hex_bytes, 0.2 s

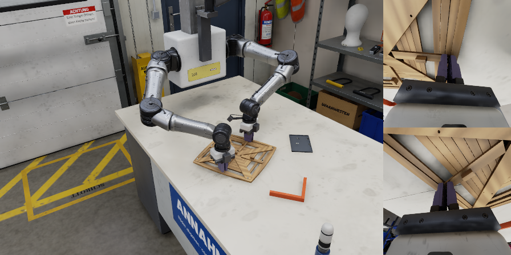R 84 871 1119, 0 100 0, 91 0 41, 6. L 233 870 1342, 0 100 0, 62 0 79, 5. Base. Camera 896, -3 51 86, 100 6 0

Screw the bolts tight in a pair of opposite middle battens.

8018017F5808806D6FEFB8008008007FB805D70EFB800800800
